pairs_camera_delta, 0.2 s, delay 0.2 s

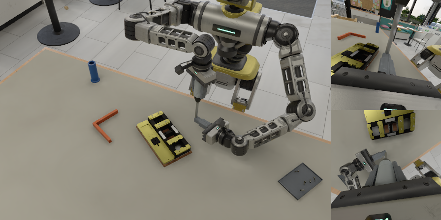R 126 -69 1125, 1 68 73, -55 -61 57, 38. L 134 41 1233, -68 -44 58, 72 -51 47, 0. Base. Camera 1799, 0 -68 -74

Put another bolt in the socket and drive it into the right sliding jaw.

R: position x=-1 y=+3 z=+4 rotation rx=-0.1 ry=-0.3 rz=+0.5 grip=-10 | L: position x=+0 y=-2 z=-2 rotation rx=+0.3 ry=-0.2 rz=+0.4 grip=+1 | base forward=+0 left=+0 turn_left=+0.0
